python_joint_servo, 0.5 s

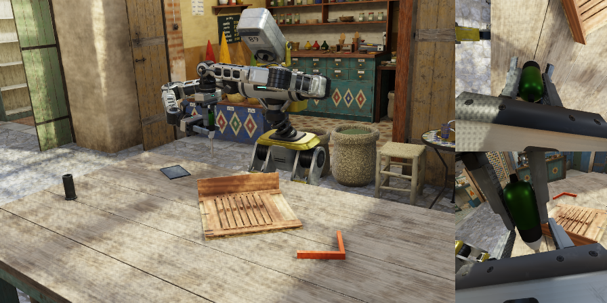R joints 76 63 -91 111 -13 41 -95, 398 -75 228, 0 99 -17, 100 0 1, 60. L joints 105 -1 -86 80 104 -96 -8, 397 -82 261, 1 0 -100, 100 0 1, 35. Torso joints 361. Base. Camera 1705 1019 677, -75 -59 -30, -60 80 -6
right.servo_j([1.334, 1.105, -1.594, 1.938, -0.235, 0.714, -1.658])
right.gripper.move(0.060)
left.servo_j([1.836, -0.010, -1.503, 1.398, 1.819, -1.673, -0.142])
left.gripper.move(0.035)
torso.move(0.361)
base.move(0.000, 0.000, 0.000)

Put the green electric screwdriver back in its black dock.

right.servo_j([1.333, 1.103, -1.594, 1.939, -0.237, 0.710, -1.658])
right.gripper.move(0.025)
left.servo_j([1.835, -0.012, -1.504, 1.393, 1.821, -1.676, -0.144])
left.gripper.move(0.026)
